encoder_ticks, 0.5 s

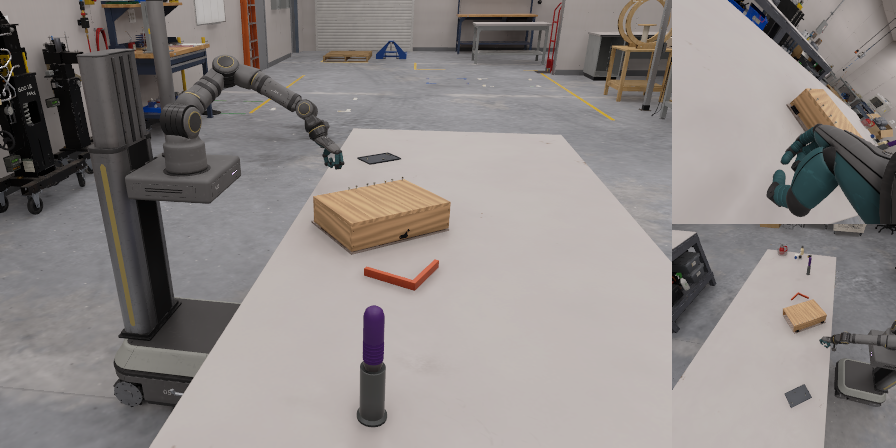R joints -79 59 -69 104 38 31 39, 522 136 68, 2 2 -100, 82 -57 1, 4, tips 14 28 90, 15 51 91, 5 36 62. Torso joints 486. Base. Camera 843 -1543 607, -17 90 -40, 98 18 -1
1154,2715,1266,3233,2484,2403,2486,4,14,28,90,15,51,91,5,36,62,486,0,0,2048

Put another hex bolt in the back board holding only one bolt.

1089,2888,1198,3074,2478,2674,2863,4,14,28,90,14,51,91,5,36,62,486,0,0,2048
